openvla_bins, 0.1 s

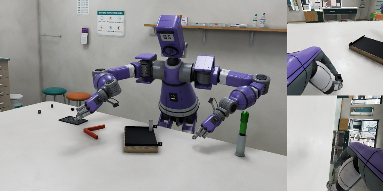R -307 99 1320, -84 52 12, 0 22 -98, 23, tips 15 21 124, 15 73 125, 6 44 74, -10 40 66. L 261 202 1417, -53 74 42, 44 -18 88, 7, tips 16 -31 124, 16 -61 126, 7 -45 63, -10 -43 56. Base. Camera 1324, 4 -97 -23

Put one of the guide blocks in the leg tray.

128 128 128 128 128 128 61 128 128 128 128 128 128 128 128 128 128 128 128 120 121 125 118 151 123 0 128 128 128 128 128 128 128 128 128 128 128 128 128 128 128
